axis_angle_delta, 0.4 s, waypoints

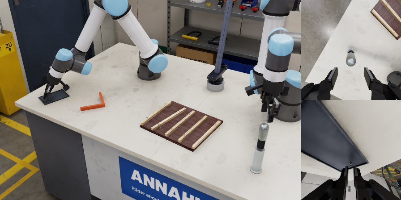R 608 -747 39, 29 -42 -86, 82 57 0, 12. L 540 418 292, 0 0 -100, -83 -56 0, 62. Camera 1658 631 1026, -71 -46 -54, -54 84 -2

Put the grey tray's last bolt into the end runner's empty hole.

right position: -0.1 0.1 -1.0; rotation: -0.85 -0.44 0.28 1.6
left position: 0.0 0.0 0.0
